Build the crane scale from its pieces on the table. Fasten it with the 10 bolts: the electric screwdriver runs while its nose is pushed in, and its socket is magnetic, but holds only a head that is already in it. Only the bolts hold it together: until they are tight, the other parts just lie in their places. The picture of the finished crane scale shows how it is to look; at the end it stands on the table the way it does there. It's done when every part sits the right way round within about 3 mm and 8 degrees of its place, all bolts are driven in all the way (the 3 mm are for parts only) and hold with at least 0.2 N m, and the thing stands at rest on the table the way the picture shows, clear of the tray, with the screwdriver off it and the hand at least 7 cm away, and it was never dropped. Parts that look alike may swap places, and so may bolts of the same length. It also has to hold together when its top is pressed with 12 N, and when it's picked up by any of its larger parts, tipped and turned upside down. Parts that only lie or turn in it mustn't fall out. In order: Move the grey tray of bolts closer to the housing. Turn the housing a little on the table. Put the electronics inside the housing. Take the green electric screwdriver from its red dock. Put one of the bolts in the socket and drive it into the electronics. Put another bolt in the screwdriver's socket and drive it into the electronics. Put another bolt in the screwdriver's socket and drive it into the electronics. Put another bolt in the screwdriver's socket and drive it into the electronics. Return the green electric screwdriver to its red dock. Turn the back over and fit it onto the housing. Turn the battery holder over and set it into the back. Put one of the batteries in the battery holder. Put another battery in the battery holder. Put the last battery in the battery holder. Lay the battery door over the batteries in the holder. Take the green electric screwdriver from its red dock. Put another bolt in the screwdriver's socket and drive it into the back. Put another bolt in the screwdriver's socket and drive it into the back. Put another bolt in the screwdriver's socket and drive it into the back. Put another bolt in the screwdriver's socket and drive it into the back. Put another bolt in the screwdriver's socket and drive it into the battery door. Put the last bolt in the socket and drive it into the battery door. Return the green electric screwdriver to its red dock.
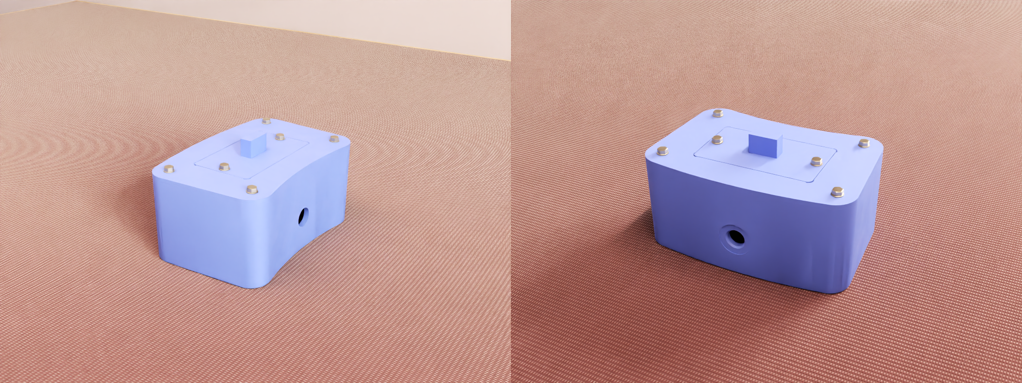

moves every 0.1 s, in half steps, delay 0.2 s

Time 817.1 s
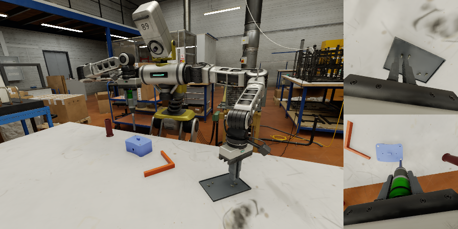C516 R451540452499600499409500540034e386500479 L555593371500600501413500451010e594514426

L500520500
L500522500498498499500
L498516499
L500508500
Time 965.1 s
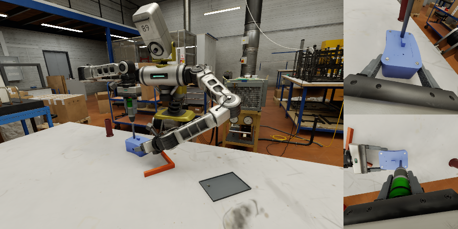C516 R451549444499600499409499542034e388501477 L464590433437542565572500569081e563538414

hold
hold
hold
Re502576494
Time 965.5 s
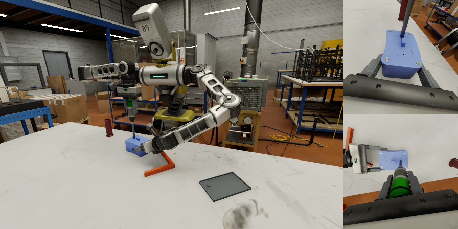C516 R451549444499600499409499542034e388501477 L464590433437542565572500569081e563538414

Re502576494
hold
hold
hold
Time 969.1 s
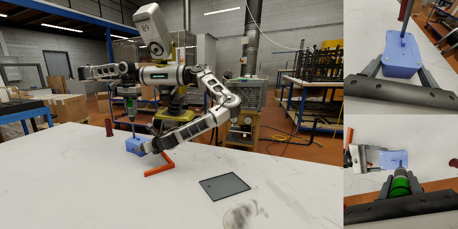C516 R451549444499600499409499542034e388501477 L464590433437542565572500569081e563538414

hold
hold
hold
hold
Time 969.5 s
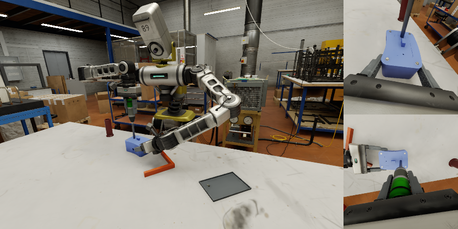C516 R451549444499600499409499542034e388501477 L464590433437542565572500569081e563538414

hold
hold
hold
hold
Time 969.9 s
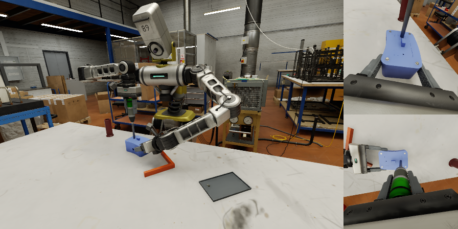C516 R451549444499600499409499542034e388501477 L464590433437542565572500569081e563538414

hold
hold
hold
hold
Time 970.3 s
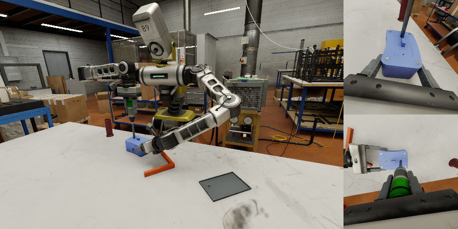C516 R451549444499600499409499542034e388501477 L464590433437542565572500569081e563538414

hold
hold
hold
hold
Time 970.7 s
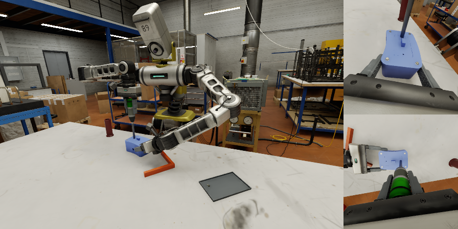C516 R451549444499600499409499542034e388501477 L464590433437542565572500569081e563538414

hold
hold
hold
hold
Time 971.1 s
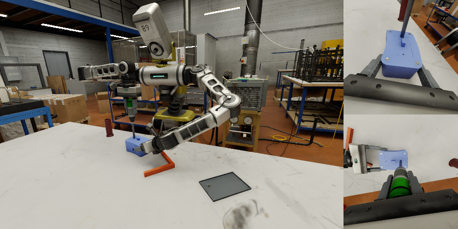C516 R451549444499600499409499542034e388501477 L464590433437542565572500569081e563538414

hold
hold
hold
hold
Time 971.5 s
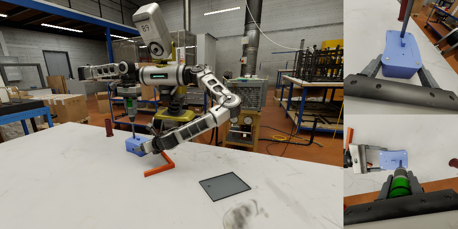C516 R451549444499600499409499542034e388501477 L464590433437542565572500569081e563538414

hold
hold
hold
hold
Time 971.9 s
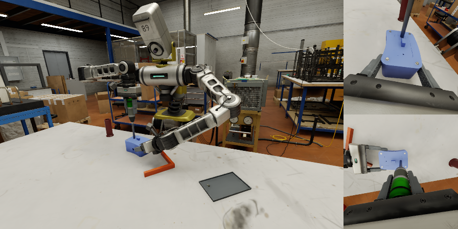C516 R451549444499600499409499542034e388501477 L464590433437542565572500569081e563538414

hold
hold
R500502500
R497492500
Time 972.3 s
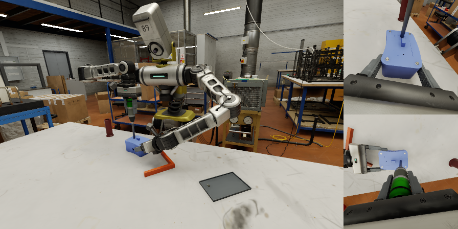C516 R451549444499600499409499542034e388501477 L464590433437542565572500569081e563538414

R497478500
R497462500
R500452500
R503466500
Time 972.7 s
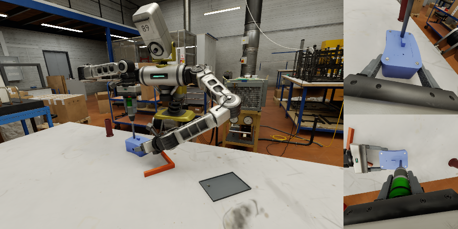C516 R451546444499600499409500542034e388499477 L464590433437542565572500569081e563538414

R502482501 L500506500498500499519
R500492500
R500496500
hold
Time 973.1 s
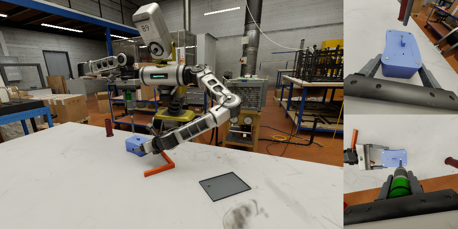C516 R451540444499600499409499542034e388496477 L464591433437543565572500569100e563538414

L501498498
L504496495
L510490488
L522478477
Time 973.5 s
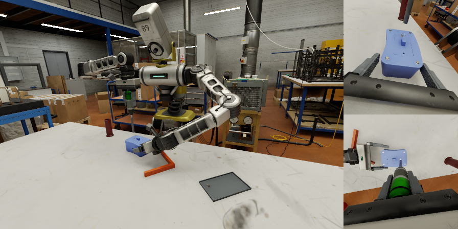C516 R451540444499600499409499542034e388496477 L464590433437543565572500569100e563538414

L531468466
L535460462500494497500
L532454462498484493460
L528444464496468489460
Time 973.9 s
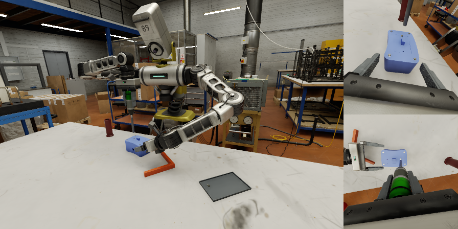C516 R451540444499600499409499542034e388496477 L469585427437543565572500570100e568534414

L524438465496454483460
L523434467494446479460
L522434468493444478460
L522438468493444481482
